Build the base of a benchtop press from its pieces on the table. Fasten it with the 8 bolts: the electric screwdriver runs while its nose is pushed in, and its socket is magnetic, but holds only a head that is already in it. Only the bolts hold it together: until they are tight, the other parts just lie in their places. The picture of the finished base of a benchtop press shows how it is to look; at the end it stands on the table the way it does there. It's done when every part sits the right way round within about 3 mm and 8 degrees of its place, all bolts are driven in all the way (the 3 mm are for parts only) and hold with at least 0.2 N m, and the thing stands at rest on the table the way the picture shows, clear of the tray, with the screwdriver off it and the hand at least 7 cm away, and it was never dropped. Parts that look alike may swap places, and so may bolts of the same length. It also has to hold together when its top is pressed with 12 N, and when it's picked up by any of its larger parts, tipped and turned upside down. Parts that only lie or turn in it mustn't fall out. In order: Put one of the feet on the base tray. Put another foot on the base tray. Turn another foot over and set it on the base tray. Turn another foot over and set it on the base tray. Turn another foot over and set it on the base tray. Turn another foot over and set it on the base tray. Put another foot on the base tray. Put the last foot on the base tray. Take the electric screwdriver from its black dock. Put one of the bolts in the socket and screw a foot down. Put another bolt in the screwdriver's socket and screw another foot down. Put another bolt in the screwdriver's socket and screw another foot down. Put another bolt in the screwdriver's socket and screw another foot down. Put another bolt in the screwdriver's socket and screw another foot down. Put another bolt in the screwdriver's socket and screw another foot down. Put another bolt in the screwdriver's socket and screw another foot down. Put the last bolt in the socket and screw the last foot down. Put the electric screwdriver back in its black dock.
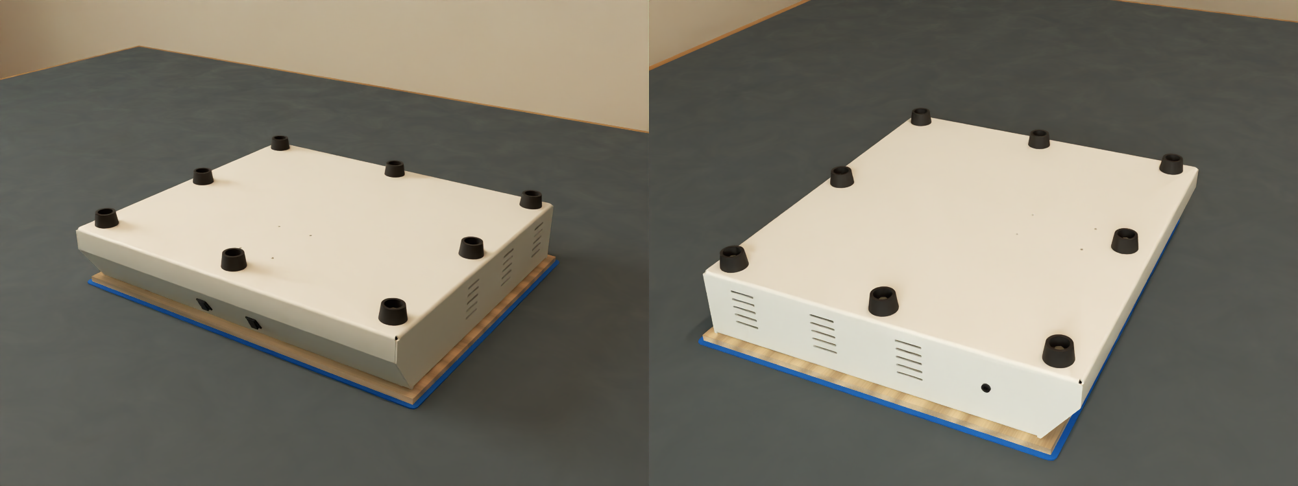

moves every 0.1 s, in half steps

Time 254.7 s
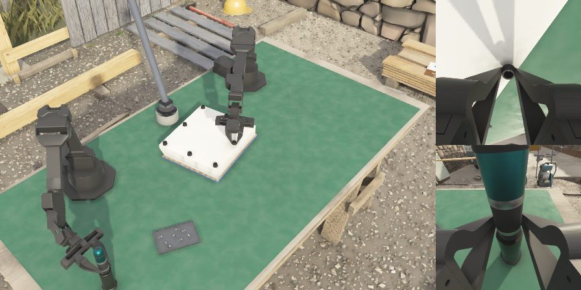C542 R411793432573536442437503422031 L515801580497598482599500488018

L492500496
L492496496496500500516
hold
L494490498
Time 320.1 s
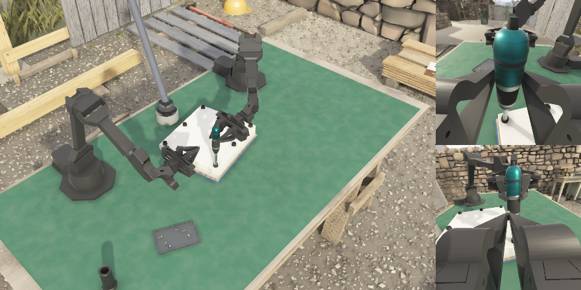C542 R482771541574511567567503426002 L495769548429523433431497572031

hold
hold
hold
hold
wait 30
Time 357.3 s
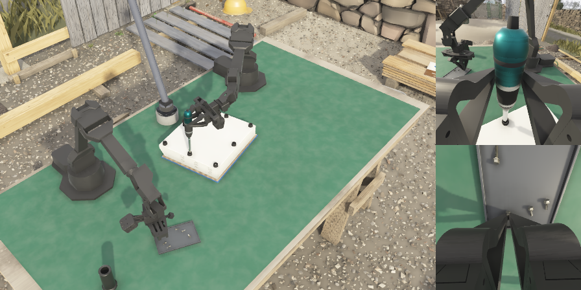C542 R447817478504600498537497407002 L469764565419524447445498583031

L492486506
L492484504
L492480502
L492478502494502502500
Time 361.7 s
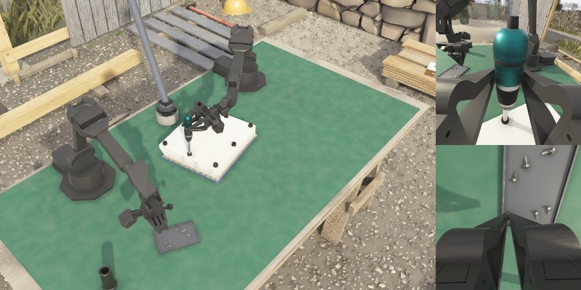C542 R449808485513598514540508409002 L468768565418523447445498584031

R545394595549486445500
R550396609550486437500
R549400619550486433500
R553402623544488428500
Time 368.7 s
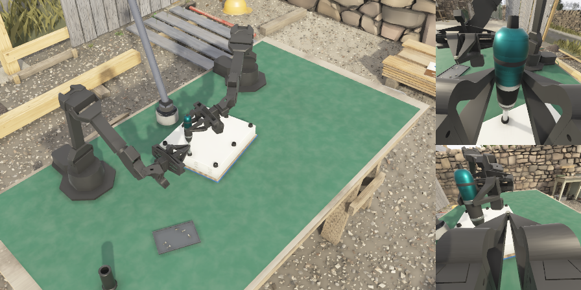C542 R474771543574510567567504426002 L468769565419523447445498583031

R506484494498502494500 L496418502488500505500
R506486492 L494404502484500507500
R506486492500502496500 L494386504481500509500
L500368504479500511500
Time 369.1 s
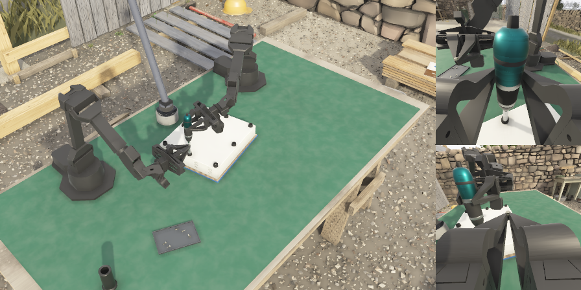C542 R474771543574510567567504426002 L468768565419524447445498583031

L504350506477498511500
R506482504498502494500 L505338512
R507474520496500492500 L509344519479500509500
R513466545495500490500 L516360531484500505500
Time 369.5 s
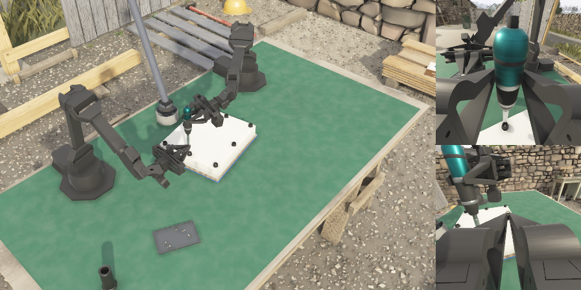C542 R474771543574510566566503425002 L468758566418520446444499583031

R520458573495498486500 L525372548488502503500
R533454596495498484500 L538372566492500504500
R542452613497496484500 L547374581
R547462621 L555374591494498502500
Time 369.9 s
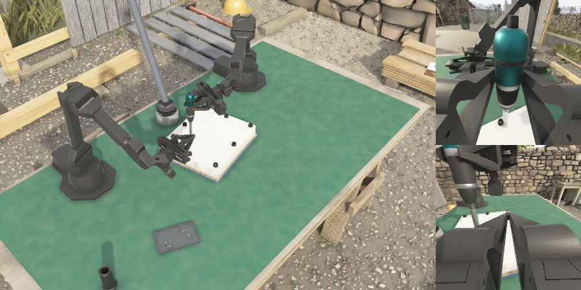C542 R479767555574508567567499426002 L472747573418520447445499584031

R551472625500496492500 L557374597
R553474625 L560378604492498502500
R553478625502498494500 L562384608492496502500
R549480627502498496500 L564390610492494502500
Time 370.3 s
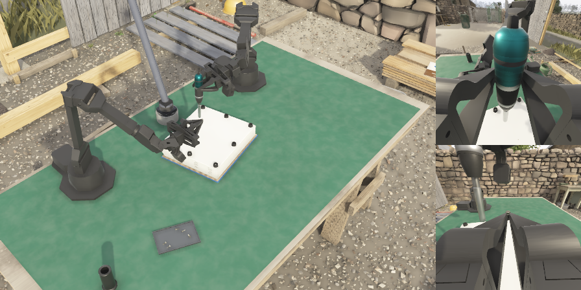C542 R486766575573507568568498427002 L480736587418521446445498583031

R549482627504500498500 L564398610492492502500
R549486625504500500500 L560416602494492502500
R549490625504502502500 L557436593496492500500
R544496615504502504500 L548460573496492500500
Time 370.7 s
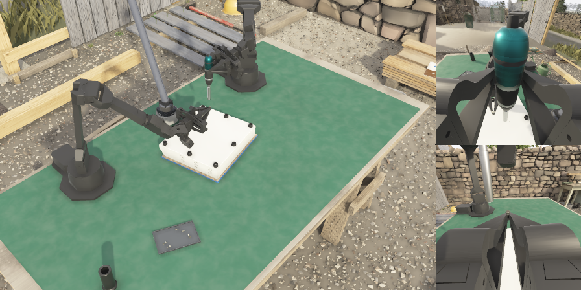C542 R493767595572508569569500427002 L489727601421522443442498581031

R538500600504502504500 L539478552
R530500576504502502500 L526492530496494502500
R523496551504502500500 L517498513496496502500
R516488529 L510490507
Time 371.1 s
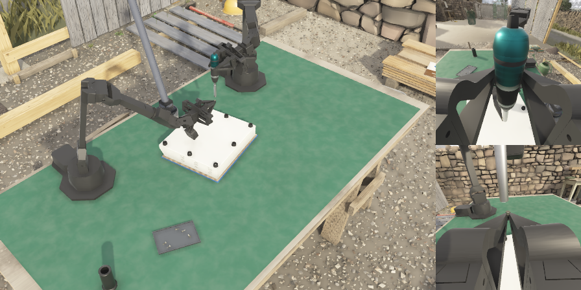C542 R497770608572511568568504427002 L494730606422524442440498580031

L506480504494498504500
hold
hold
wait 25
R504476504 L502472506
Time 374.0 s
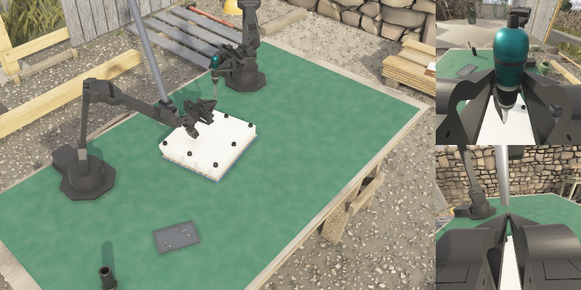C542 R498771609573511568568504426002 L494731606422524442439497580031

R502472500 L500474508
R502472500502500494500 L502482508
L506490504
L506492504
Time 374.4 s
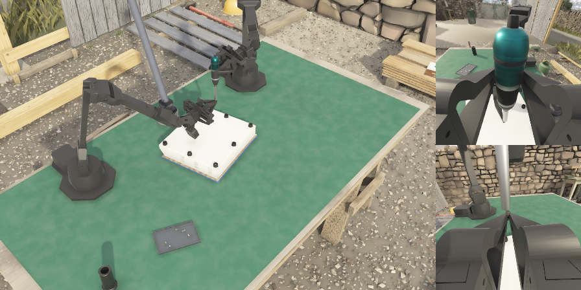C542 R498771609573511568568504427002 L494732606422524442439497580031

L506492502
L506490500
L506488498
R502464500504500492500 L506494498496498500500
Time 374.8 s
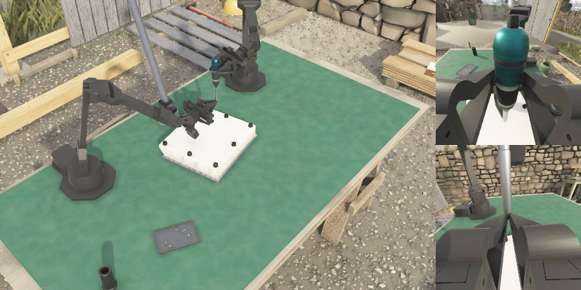C542 R498771609573511568568504426002 L495733606422523441439498579031

R504456500505500490500 L506504498498498498500
R504450500507500488500 L506516496502498498500
R504444502 L506528496506498498500
R504440502 L506532496506500496500
hold
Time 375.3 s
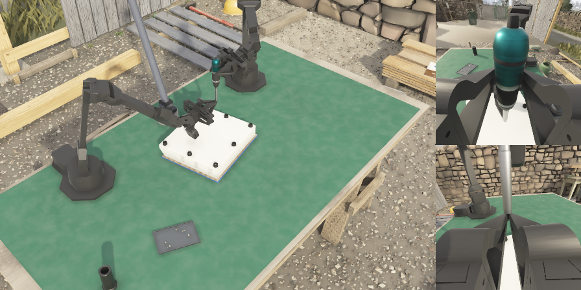C542 R498771609573512568568504426002 L495735606423524441439497579031

R504446502 L504510498500500496500
R504452502507500488500 L504486500496498500500
R504454502507500490505 L504482502
R504452502 L504484502
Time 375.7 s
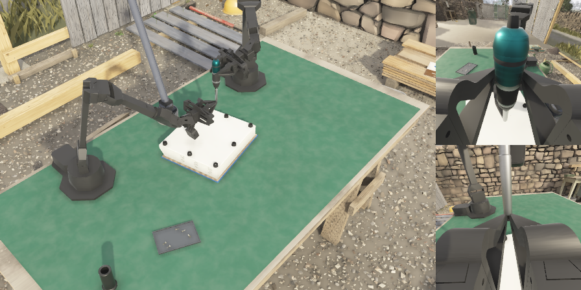C542 R498772609573512567567504426002 L495735606423524441439497579031

L502488502496500500500
hold
R504452502507500488500
hold
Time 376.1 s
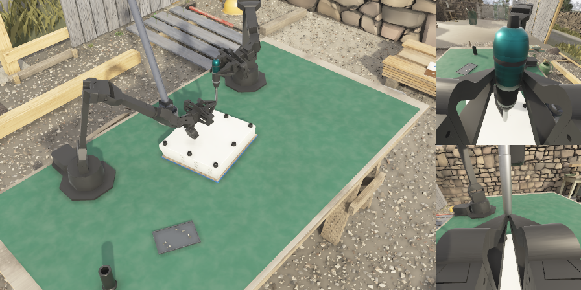C542 R498772609573512567567504426002 L495735606423524441439497579031

hold
hold
hold
hold
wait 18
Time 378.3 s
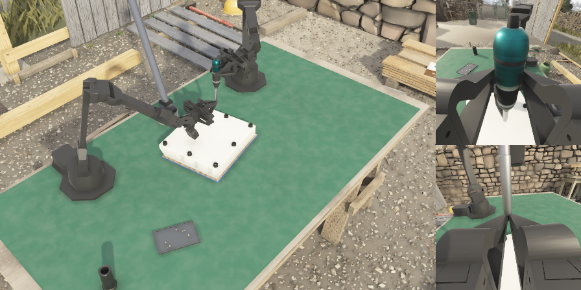C542 R498772609573512567567504426002 L495735606423524441439497579031

R502452504507498488515
R502454502507500490500 L502490500
R502458502505500490500 L502492500
R502466498502500492500
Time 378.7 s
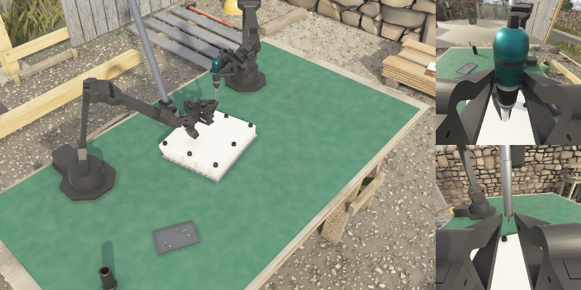C542 R498771609573511567567505426017 L495736606423524441439497579031

R500472496 L502486500
R497472490
R489470483500500492500 L504484498496498504500
R480472471 L504476498
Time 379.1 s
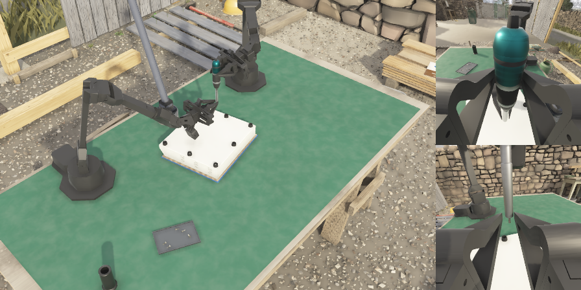C542 R498772609573511568568504426017 L495736606423524441439497579031

R470470456498502492500 L504466496494498506500
R464466438496500494500 L498458498492500506500
R461462420492500494500 L488450497492502506500
R460460398488500493500 L475444491488504505500
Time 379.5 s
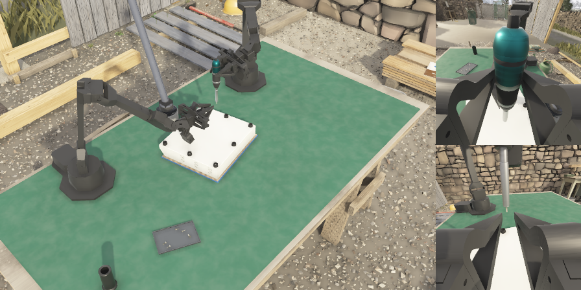C542 R493772601573513567568502427017 L495735606423524441439497579031

R457464381484502495500 L457442482486508503500
R455474369482504499500 L432450470486514503500
R454482363478506501503 L410460459486518503500
R452490361476506505500 L395478450490520505500
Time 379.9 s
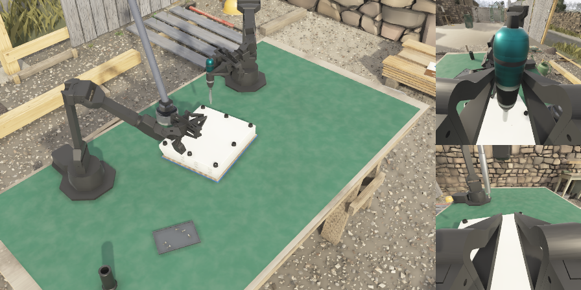C542 R486770582574521564566497425018 L488732601419522445443500582031

R454494361474508506500 L381494445492520506500
R456494359473508508500 L377506443492520506500
R460492357471510508500 L375514443492518504500
R462496356471510512500 L377522445494518504500
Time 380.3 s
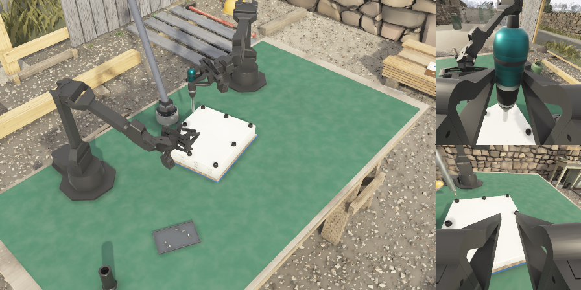C542 R479772560574535557563491423020 L470738592414521454453500588031

R464500356469510514500 L381526447494516504500
R468506356471508520500 L388530454494514504500
R466514356471508524500 L398532460494510504500
R466520356472508530500 L414528469494508506500
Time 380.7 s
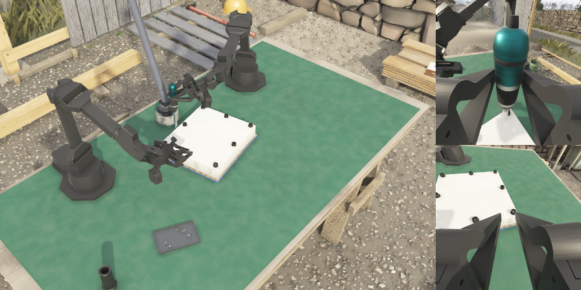C542 R473776537571552547561488421020 L452749584411522461460499592031

R464526356472508534500 L431524478496506506500
R464528356472506536500 L451522487496504504500
R464528354472504538500 L468520496498502504500
R464530354472504542500 L480508499
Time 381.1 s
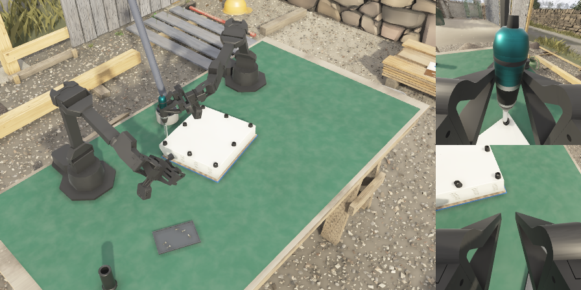C542 R467783516559572537560491421020 L443759582410524464462498593031

R462532354471506544500 L486494501
R462538354469506546500 L490486503
R462544356467506548500
R464550360465508548500
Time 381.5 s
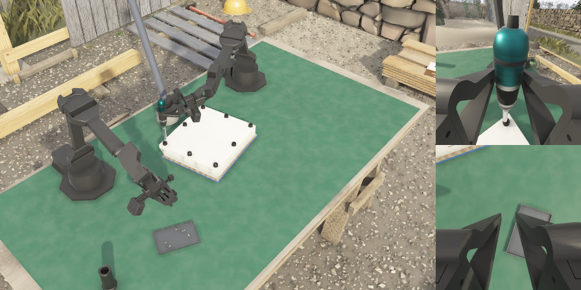C542 R460791494538589524560496420020 L443762581410523464462498593031

R468556366463508546500
R475560384464506542500
R481562407466502536500 L494472504496500504500
R486560435472498528500
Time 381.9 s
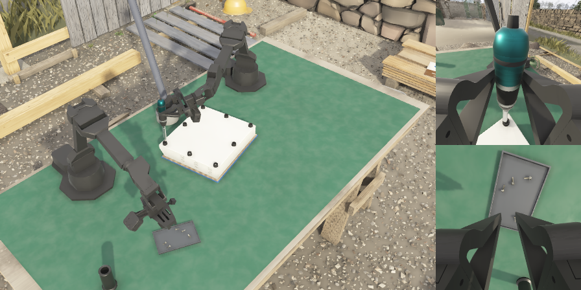C542 R454803476514599507557497418020 L443762581410523464462498593031

R492556461479496521500
R499540480
R503524490492496506500
R502510496
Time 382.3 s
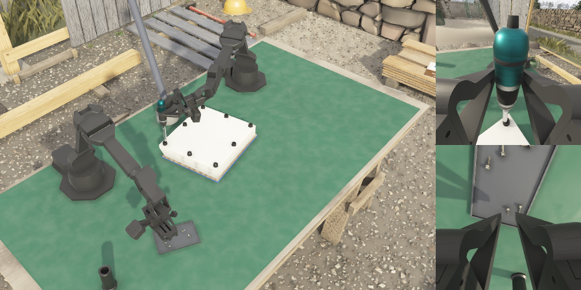C542 R452811472504600499559496419020 L443762581410523463462498592031

hold
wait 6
R506494500
hold
hold
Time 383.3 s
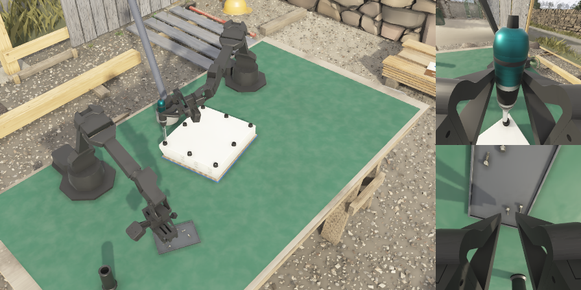C542 R452812472503600499559497420020 L443762581410523463462498592031

hold
hold
L494470506
hold
hold
hold
hold
hold
R506492500
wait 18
R506492500498500498495
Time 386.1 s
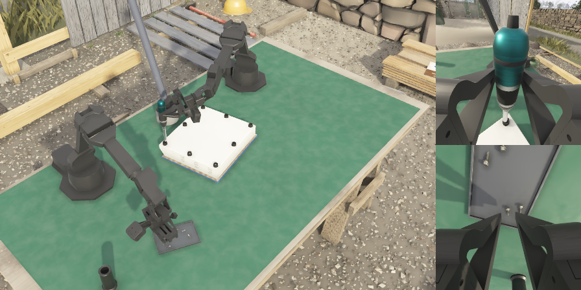C542 R452813472503600499559497420019 L443763581410524463462498592031

R506494500 L494470506
R506498500498500498495 L492474508
R506504500 L491480510
R504512502 L489484511
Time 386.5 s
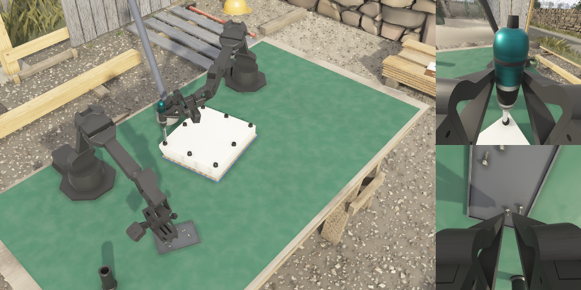C542 R452814471503600498559497420010 L442764582410524463462498592031

R502516500 L489484509
R498516496 L490480507
R498512494 L492478506
R498508494498500498497 L492478504
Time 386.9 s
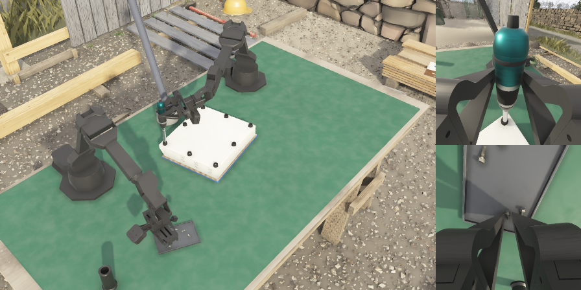C542 R452817472503600498560497420008 L442766582410523463462498592031

R498502494498500498505 L494478504
R498498494498500498497 L494478504494502504500
L494478504496500504500
L494478504500500504500
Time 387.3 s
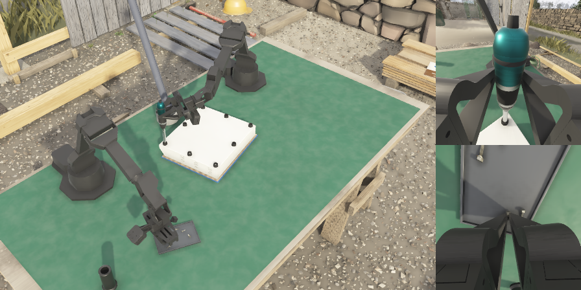C542 R452818471504600498560496420002 L442766582410523463462499592031

R496496496 L494478504
L494478506498500504500
L494478506
R496494496498502498505 L494478506
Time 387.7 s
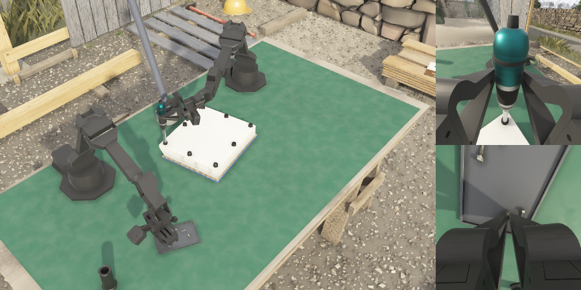C542 R452818471504600498560496420002 L442767582410524463462498592031

L494476504494502504500
L494476504
hold
L494478504498500506500
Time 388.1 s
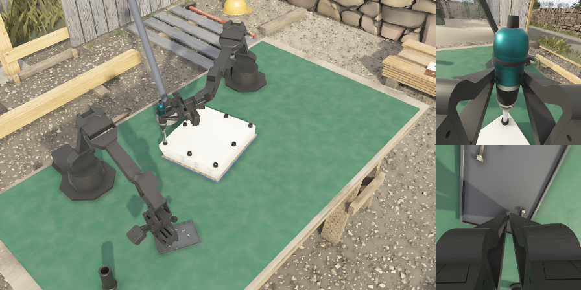C542 R452818471504600498560496420002 L442767583410524463462498592031

hold
L494478504496500504500
hold
hold
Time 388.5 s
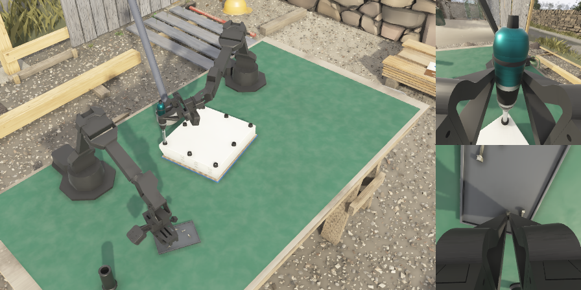C542 R452818471504600498560496420002 L442767582410523463462498592031

hold
hold
hold
L494478504496502502500
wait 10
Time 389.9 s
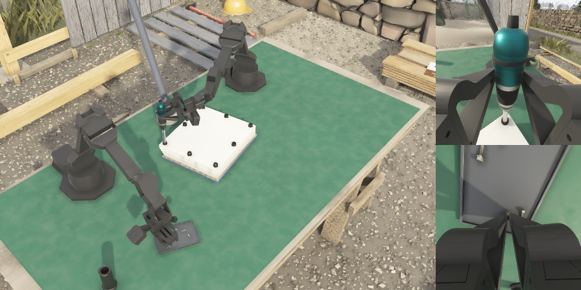C542 R452818471504600498560496420002 L442767583410523463462498592031

L498474498496500504500
L502470492494500504500
L506464492492500504500
L508456494490500503500
L508454496
L508452496492498506500
L508452496494498506500
L510452497496498508500
hold
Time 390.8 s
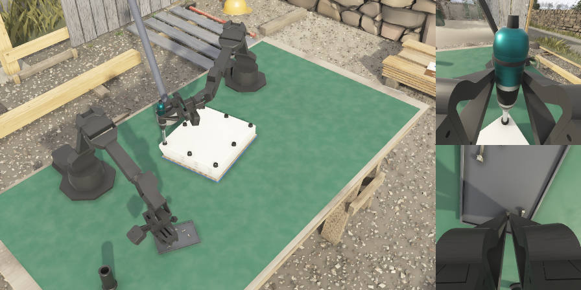C542 R452818471504600498560496420002 L442767583410523463462498593031

L510452497494498506500
L508452498492498504500
L506452498490500503500
L506452500
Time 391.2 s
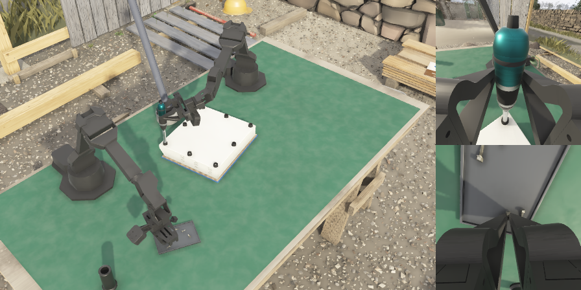C542 R452818471504600498560496420002 L442767582410523463462498592031

L506452500492498506500
L506452500494498506500
L506452500496498508500
hold
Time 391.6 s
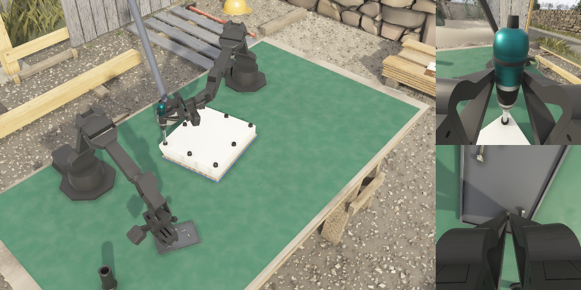C542 R452818471504600498560496420002 L442767582410523463462498592031

L506450500494498506500
L506450500490498503500
hold
hold
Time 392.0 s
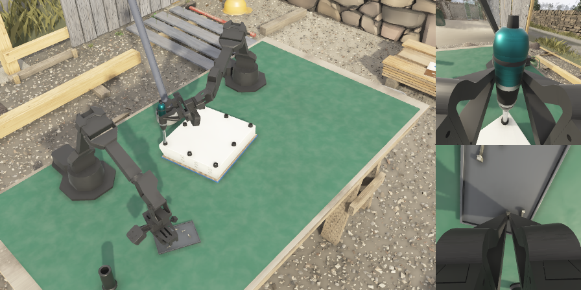C542 R452818471504600498560496420002 L442767582410523463462498592031

L506450500492500504500
hold
L506452500494498506500
L500458500494500504500
L494468500
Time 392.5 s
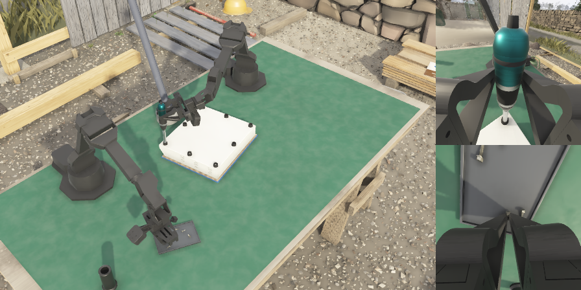C542 R452818471504600498560496420002 L442767582410523463462498592031

L492472498
L490472497496500504500
hold
hold
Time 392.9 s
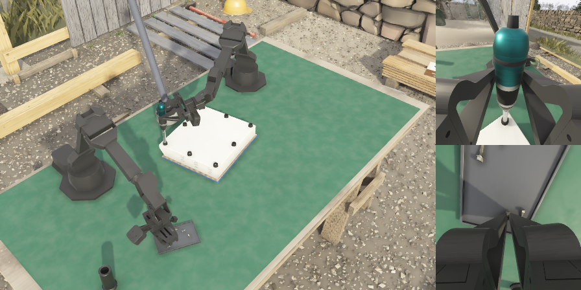C542 R452818471504600498560496420002 L442767582410522463461498592031

hold
hold
hold
hold
R496496496500500500500
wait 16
R496494496 L492474502
R500480492498502498500 L494480502496502502500
R507460490496502494500 L494490504498502502500
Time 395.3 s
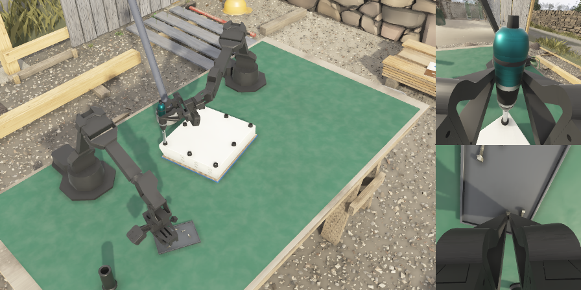C542 R452817471504600498560496420002 L442767582410523463461497592031

R510442495499502490500 L494506504500502500500
R518424503503502484500 L494522504502502498500
R523410525513500477500 L494526504
R527404552524500469500 L494524506
